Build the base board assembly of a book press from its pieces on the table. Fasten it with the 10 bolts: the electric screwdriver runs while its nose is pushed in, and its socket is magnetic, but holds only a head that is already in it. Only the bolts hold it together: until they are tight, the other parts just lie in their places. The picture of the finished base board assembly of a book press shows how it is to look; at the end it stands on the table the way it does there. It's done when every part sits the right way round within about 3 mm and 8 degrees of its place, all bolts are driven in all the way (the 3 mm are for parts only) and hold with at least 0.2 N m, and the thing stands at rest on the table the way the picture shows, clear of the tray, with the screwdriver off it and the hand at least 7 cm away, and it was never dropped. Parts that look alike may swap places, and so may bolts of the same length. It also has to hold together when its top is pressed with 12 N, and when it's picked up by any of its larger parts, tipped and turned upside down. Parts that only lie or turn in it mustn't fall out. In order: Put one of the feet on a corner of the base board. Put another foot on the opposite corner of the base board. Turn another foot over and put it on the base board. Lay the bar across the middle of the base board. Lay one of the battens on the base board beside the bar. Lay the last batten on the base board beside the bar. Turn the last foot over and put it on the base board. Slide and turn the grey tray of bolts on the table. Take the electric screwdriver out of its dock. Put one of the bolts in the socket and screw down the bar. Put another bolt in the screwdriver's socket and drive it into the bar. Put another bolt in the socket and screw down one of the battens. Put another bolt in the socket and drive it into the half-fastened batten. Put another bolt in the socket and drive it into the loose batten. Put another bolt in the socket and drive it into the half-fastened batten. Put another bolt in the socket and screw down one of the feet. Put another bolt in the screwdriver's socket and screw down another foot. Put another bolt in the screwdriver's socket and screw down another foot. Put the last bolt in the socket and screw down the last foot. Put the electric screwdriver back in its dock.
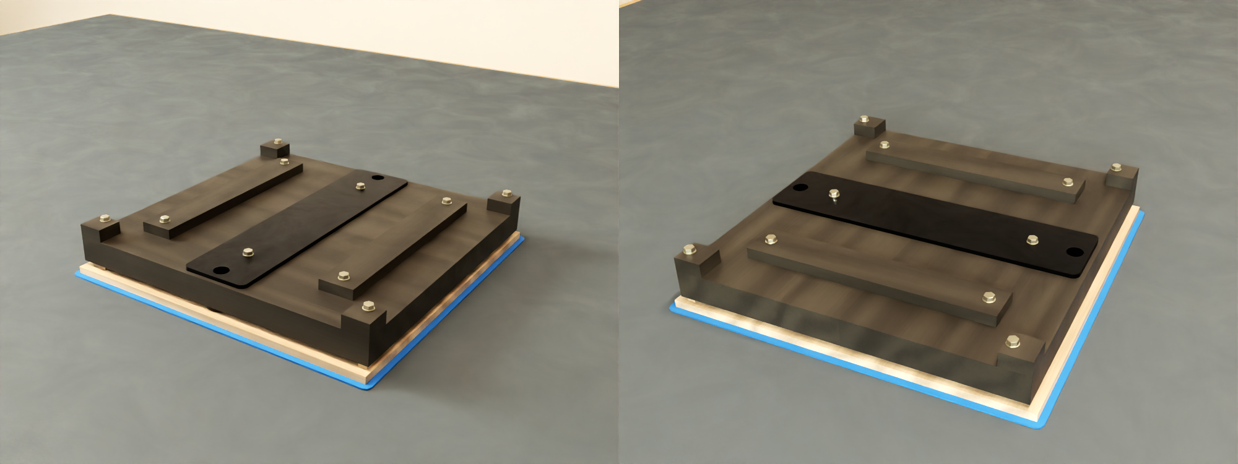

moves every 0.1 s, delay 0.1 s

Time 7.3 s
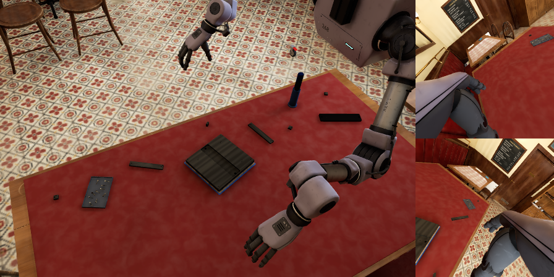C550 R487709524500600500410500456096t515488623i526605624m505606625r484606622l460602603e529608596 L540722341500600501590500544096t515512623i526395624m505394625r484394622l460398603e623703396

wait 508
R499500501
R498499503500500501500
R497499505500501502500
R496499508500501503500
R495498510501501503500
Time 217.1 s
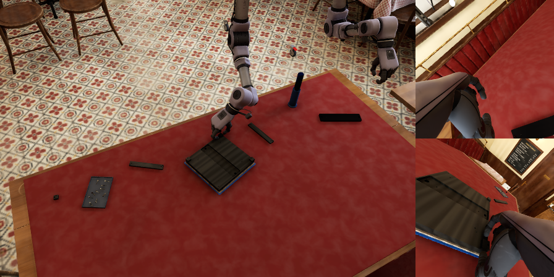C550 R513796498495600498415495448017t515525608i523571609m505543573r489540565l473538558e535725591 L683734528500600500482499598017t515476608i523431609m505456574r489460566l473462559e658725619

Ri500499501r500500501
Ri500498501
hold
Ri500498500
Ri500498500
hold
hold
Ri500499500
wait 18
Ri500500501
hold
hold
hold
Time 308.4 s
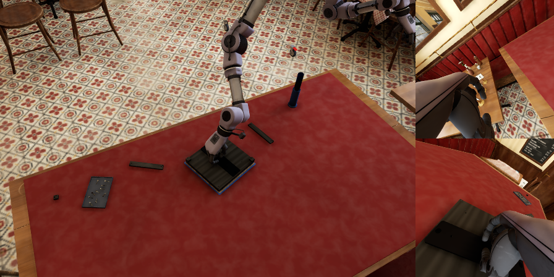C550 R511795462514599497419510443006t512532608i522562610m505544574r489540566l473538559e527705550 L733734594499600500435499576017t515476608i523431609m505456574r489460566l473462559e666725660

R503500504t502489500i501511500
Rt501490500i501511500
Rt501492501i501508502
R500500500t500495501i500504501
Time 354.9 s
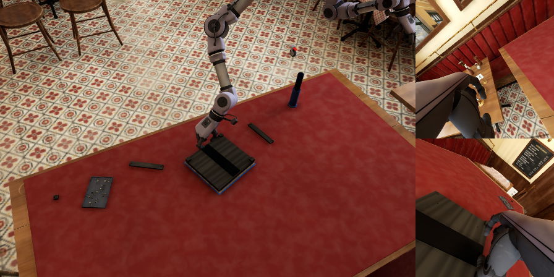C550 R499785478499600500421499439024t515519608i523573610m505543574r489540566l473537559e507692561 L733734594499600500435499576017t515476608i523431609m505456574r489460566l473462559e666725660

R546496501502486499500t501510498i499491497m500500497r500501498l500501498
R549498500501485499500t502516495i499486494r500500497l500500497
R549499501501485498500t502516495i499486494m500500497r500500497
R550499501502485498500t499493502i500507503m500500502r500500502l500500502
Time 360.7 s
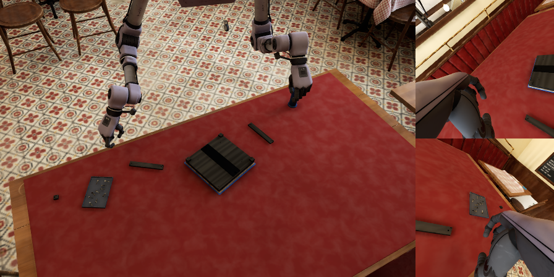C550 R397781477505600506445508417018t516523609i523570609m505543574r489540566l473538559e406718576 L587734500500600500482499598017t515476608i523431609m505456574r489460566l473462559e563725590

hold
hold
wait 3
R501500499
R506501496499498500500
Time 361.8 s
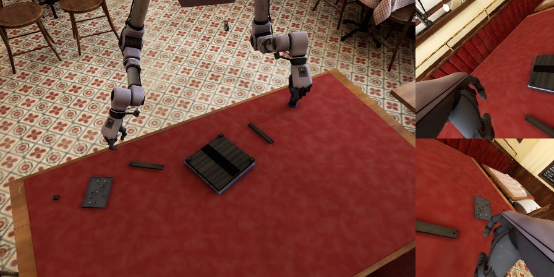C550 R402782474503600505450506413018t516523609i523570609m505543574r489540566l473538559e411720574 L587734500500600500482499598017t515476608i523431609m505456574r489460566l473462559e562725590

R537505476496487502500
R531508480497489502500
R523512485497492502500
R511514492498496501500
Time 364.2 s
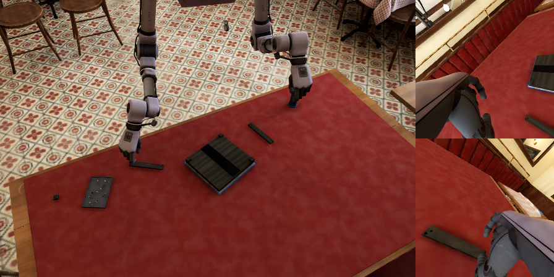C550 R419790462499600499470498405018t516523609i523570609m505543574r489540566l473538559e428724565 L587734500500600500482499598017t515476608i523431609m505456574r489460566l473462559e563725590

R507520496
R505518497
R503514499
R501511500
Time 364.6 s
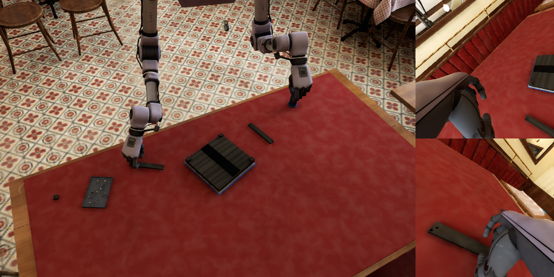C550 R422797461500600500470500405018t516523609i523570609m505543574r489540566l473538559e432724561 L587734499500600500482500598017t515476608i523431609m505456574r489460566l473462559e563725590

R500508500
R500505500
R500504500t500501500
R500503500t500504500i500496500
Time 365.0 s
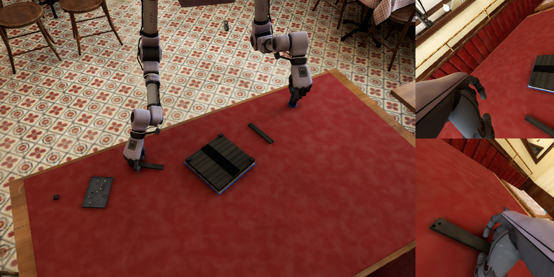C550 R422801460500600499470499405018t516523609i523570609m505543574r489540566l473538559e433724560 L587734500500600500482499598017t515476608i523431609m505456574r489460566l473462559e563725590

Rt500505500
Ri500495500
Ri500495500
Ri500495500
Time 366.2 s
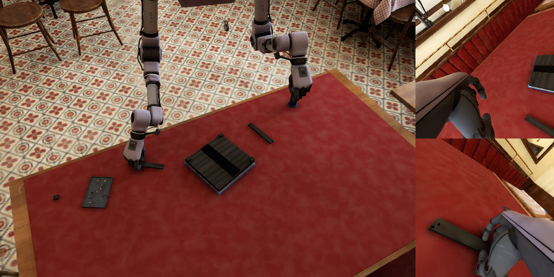C550 R422802460500600499470499405009t516528608i522561609m505544571r489540563l473538557e433724559 L587734500500600500482499598017t515476608i523431609m505456574r489460566l473462559e563725590

Ri500492496r500500499l500501499
Rt501509497i499491496r500500499l500501499
Rt501510497m500500499r500500499
Rt501511496i499490495r500500499l500500499 Lt500501500i500499500
R500498500m500500499r500500499 L499500500500501501500t500503500i500497500
R500492501t501512495i499489494m500500499 L497501499499502502500
R500486500t501513495i499488494r500501499l500500499 L495501498499503503500
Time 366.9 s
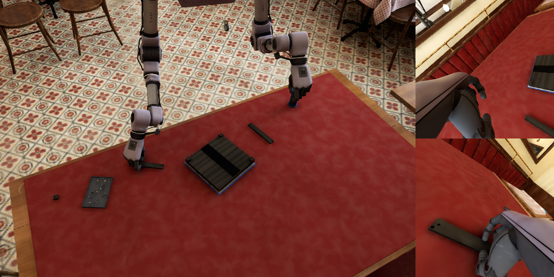C550 R422802460500600499470499405009t515528609i522561610m505544568r489541561l473539555e433724560 L587734499499600500483499598018t515477608i523430609m505456574r489460566l473462559e563725590

R499482500i499488493m500500499 L493501497499504505500
R501474500501501498500t502514494i499487493r500500499 L490502495498506507500
R504465501501502496500t502515494i499487492m500500499r500500499 L488503495497507508500
R510465503502506492500i499486492l500501499 L486503495497508510500
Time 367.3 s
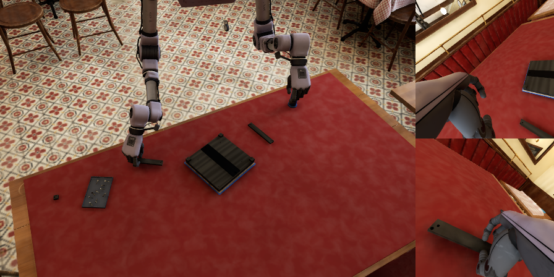C550 R422793461501600500469500405009t515528609i522561610m505544567r488542560l473539554e431724563 L583735498492600499489500599021t515478608i523428609m505456574r489460566l473462559e566725591

R518472506505511485500t503516493i499485491m500501499 L485504494497509511500
R525481507506514479500r500500499 L485504493497509511500
R527487508507515478500t503517492i499484490m500500499 L484504493496509512500
R528490509508515478500t503518492m500500499l500500499 L483504493496509512500
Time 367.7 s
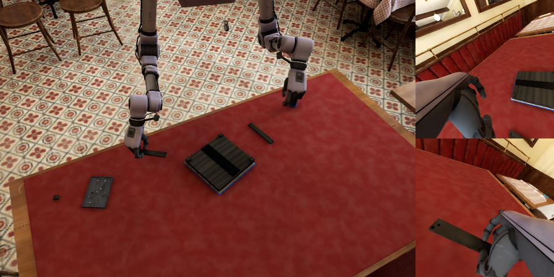C550 R430781463521598503457512411009t515529609i522561610m505544566r488542559l472539553e430724565 L577736495477597497501504600021t515478608i523428609m505456574r489460566l473462559e572724593

R529491509509515478500t503518491i499483489r500501499 L484504493496510512500
R529491508509515478500t503519491m500500499 L484504492496510512500
R530491508510515478500t503520490i499482488m500500499 L484504492496509511500
R532492509511514479500r500500499 L483504493496509512500
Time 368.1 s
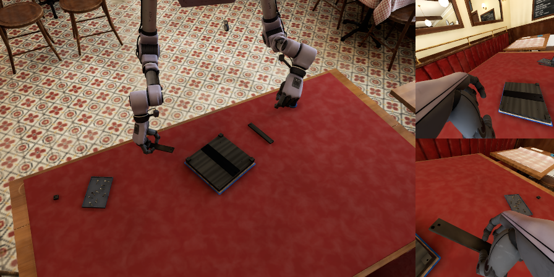C550 R444776467552585506446538425009t515529609i522561610m505544565r488542558l472539552e430725565 L569738492460592496515511598021t515478608i523428609m505456574r489460566l473462559e577722593

R532492509512514479500t503521490i498481488m500500499 L482505493497510512500
R533491508513514479500t503521489i498481487l500501499 L484505492497510511500
R532491508513513480500t504522489i499480487 L483505492496509511500
R532491508514512480500t504522488m500501499 L483504492496509511500
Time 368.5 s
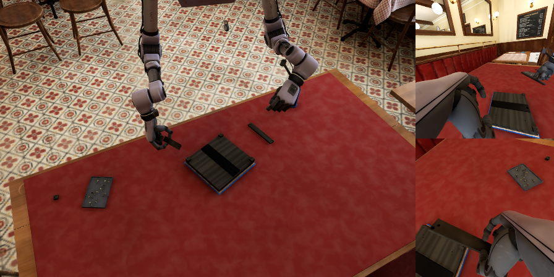C550 R459772471577564505448566446009t515529609i522561610m505544564r488542557l472540552e433725566 L561739489445583499526519595021t515478608i523428609m505456574r489460566l473462559e579722590

R532491509515512480500r500501499 L483504492497509512500
R533490509516512480500 L483504491497510512500
R533491509517511480500 L484505492497510511500
R532492509517509481500 L484505493497509511500
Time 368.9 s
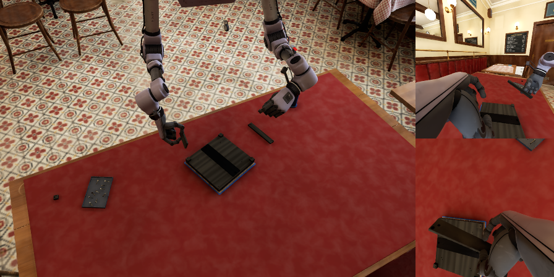C550 R473767475592538500463588471009t515529609i522561610m505545563r488543556l472540551e435725566 L552741486431572504535529589021t515478608i523428609m505456574r489460566l473462559e577721583

R533491510518509481500 L483505492496509512500
R533491510519508481500 L483505492496510511500
R531491509519507481500 L484505492497510510500
R531490509520506481500 L482505491497509511500
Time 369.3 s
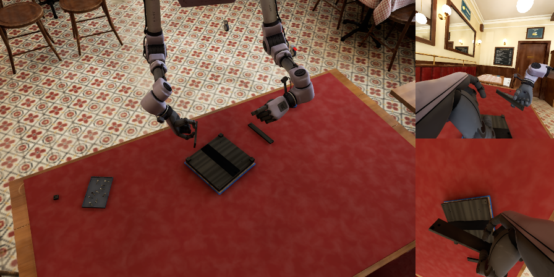C550 R488762479599512493488599500009t515529609i522561610m505545563r488543556l472540551e439725566 L545743483421560511542540581021t515478608i523428609m505456574r489460566l473462559e575720574

R529490510521504482500 L482505492497509511500
R528491511521503482500 L482506492497509511500
R527491510521502483500 L481507492497509510500
R526490510521500483500 L481509494498507508500
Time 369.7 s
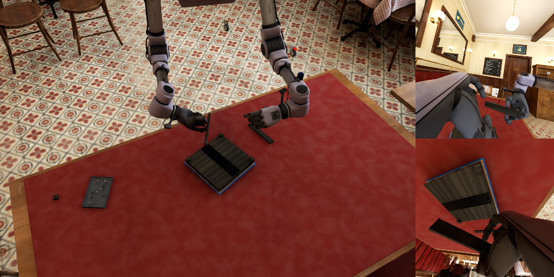C550 R499757482599490486513596526009t515529609i522561610m505545563r488543556l472540551e441725565 L538744480415549519545550574021t515478608i523428609m505456574r489460566l473462559e571717562

R526490511522499483500 L481511497499504504500
R523490511521498484500 L484511499499502501500
R519491511519497486500 L488509500
R514493508514497489500 L492507499
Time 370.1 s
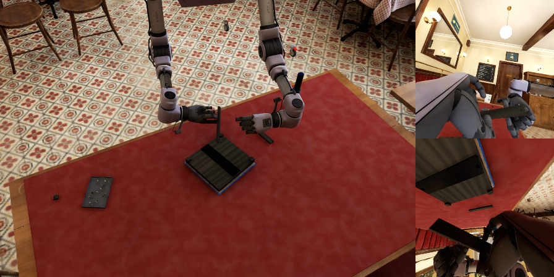C550 R512751487593470479537573557009t515529609i522561610m505545563r488543556l472540551e445725563 L529748478412540525546557568021t515478608i523428609m505456574r489460566l473462559e567714553

R509495505509497492500 L494505500
R504498503505498496500
R501499501 L499501500
hold
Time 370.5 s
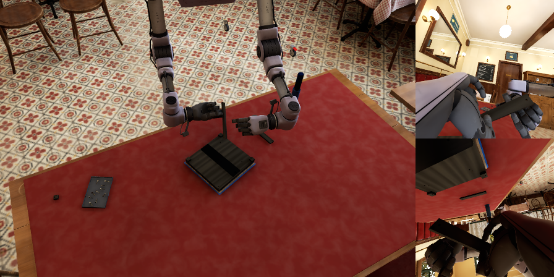C550 R516749490589462477543559569009t515529609i522561610m505545563r488543556l472540551e447725561 L526751478412541525546557568021t515478608i523428609m505456574r489460566l473462559e565713552

hold
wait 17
Rt505522488
hold
hold
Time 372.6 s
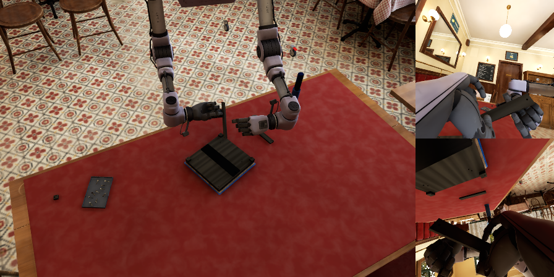C550 R516749490589462477543558569009t515529609i522561610m505545563r488543556l472540551e447725561 L526751478412541525546557568021t515478608i523428609m505456574r489460566l473462559e565713552

hold
Ri498479486
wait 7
L499500501
L494501504
L488502507500500501500
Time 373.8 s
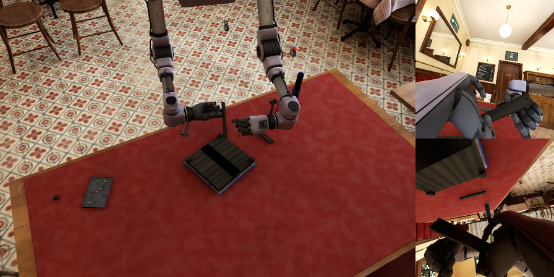C550 R516749490589462477543558569009t515529609i522561610m505545563r488543556l472540551e447725561 L526751478412541525546557568021t515478608i523428609m505456574r489460566l473462559e565714552

L484503509
L483503509
L486503508
L490503505
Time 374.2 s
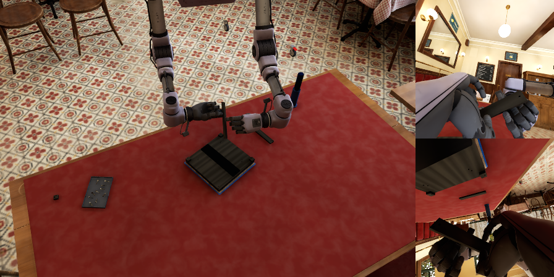C550 R516749490589462477543558569009t515529609i522561610m505545563r488543556l472540551e447725561 L519752482412540525546557568021t515478608i523428609m505456574r489460566l473462559e561717557

L492503502
L493503502
L494503502
L496502501t500498500i500501500
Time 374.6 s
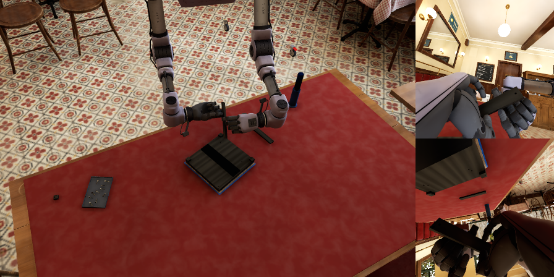C550 R516749490589462477543558569009t515529609i522561610m505545563r488543556l472540551e447725561 L516753483412540525546557568021t515478608i523428609m505456574r489460566l473462559e558718558

Lt500495500i499505500
L500500500
Li499505500
Li499505500
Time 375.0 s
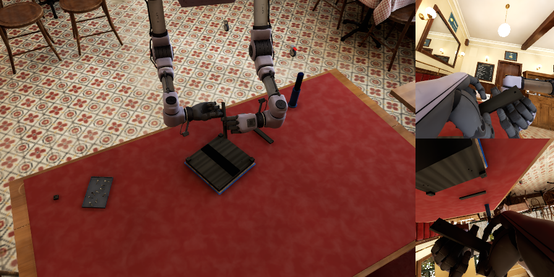C550 R516749490589462477543558569009t515529609i522561610m505545563r488543556l472540551e447725561 L515754483412540525546557568014t515474608i523433609m505456574r489460566l473462559e558718558

Lt500499500i499505500
Lt500498500i499505500
Lt500497500i499505500
Lt501498499i500503498
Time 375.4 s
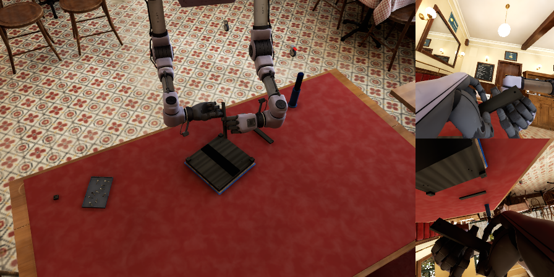C550 R516749490589462477543558569009t515529609i522561610m505545563r488543556l472540551e447725561 L515754483412540525546557568010t515473608i522438610m505456574r489460566l473462559e558718558

Lt501492497i499508495m500500497r500500497l500500498
Lt502486494i499513492
Lt502485494i499514492m500500497r500500497l500500497
Lt502483493i499516491m500500497r500500497
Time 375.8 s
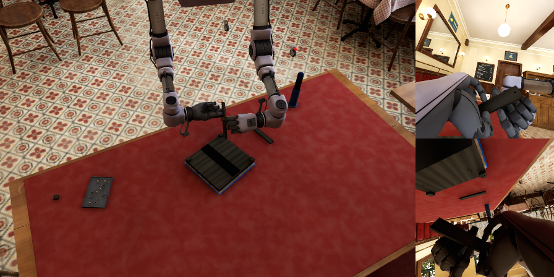C550 R516749490589462477543558569009t515529609i522561610m505545563r488543556l472540551e447725561 L515754483412540525546557568009t515472608i522439609m505456572r489460564l473462558e558718558

Lm500500497l500500498
Lm500500497r500500497l500500498
Lm500500497r500499497l500500498
Lm500500497l500499498
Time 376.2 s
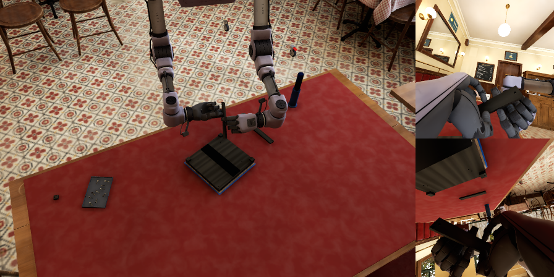C550 R516749490589462477543558569009t515529609i522561610m505545563r488543556l472540551e447725561 L515754483412540525546557568009t515472608i522439610m505456568r489460560l473462554e558718558

Lm500500497r500499497l500499498
Rt504518491i499483489 Lm500500497l500499498
Rt501507497i499493496 Lm500499498r500499498
Rt500499500i500500501 Lr500499499l500499499
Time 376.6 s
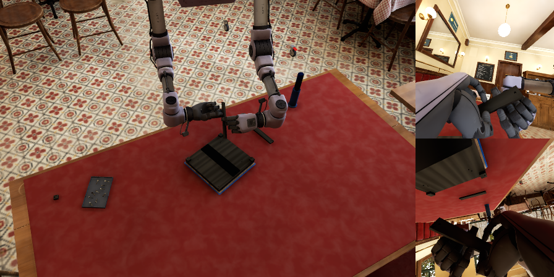C550 R516749490589462477543558569009t515529609i522561610m505545563r488543556l472540551e447725561 L515754483412540525546557568009t515472608i522439610m505456564r488458557l473461552e558718558

Ri500501500 Lm500499499
Rt500499500 Ll500499499
Rt500498500i500502500
Rt500496500i500503500
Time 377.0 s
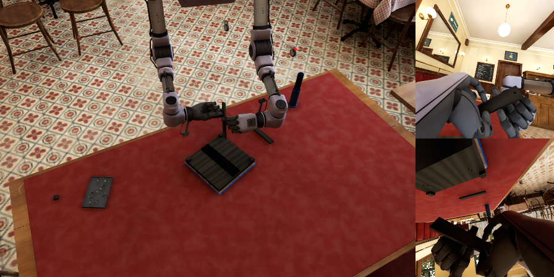C550 R516749490589462477543558569010t515528609i522562610m505545563r488543556l472540551e447725561 L515754483412540525546557568009t515471608i522439610m505455563r488457556l472460551e558718558

Rt500494500i501508500m500499503r500499502l500499502
Rt500494500i501509499m500498506r500499505l501498505
Rt500498500i500505500m500498507r500499505l501498506
Ri500501500m500500506r500499505
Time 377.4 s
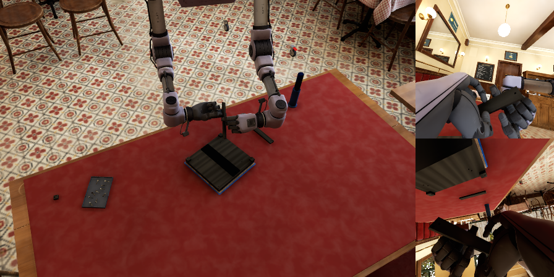C550 R516749490589462477543558569019t515522609i523569610m505544566r488542558l473539554e447725561 L515754483412540525546557568009t515471608i522439610m505455562r488457556l472460551e558718558

R495502501m500500505r500499505l500499503
R490505502r500498504
R485507504m500500502r500499503
R482508505l500500501
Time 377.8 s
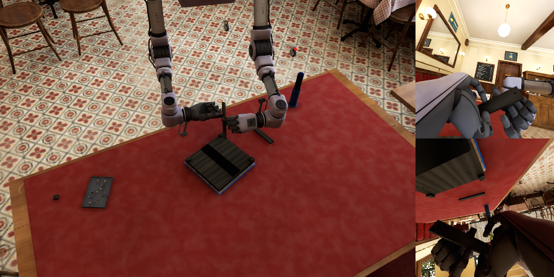C550 R513750490589462477543558569019t515522609i523570610m505543574r489540565l473537559e445725561 L515754483412540525546557568009t515471608i522439610m505455562r488457556l472460551e558718558

R483507504
R485506504
R491504503501500499500
hold
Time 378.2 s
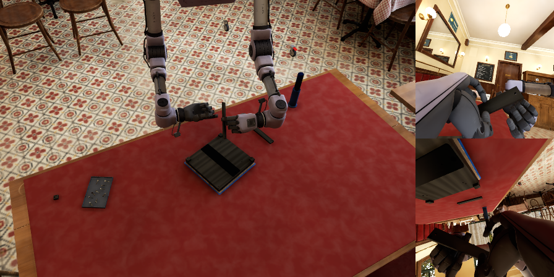C550 R506753492589462477543558569019t515522609i523570610m505543574r489540566l473537560e439725562 L515754483412540525546557568009t515471608i522439610m505455562r488457556l472460551e558718558

R500500500500500500500
hold
hold
hold
hold
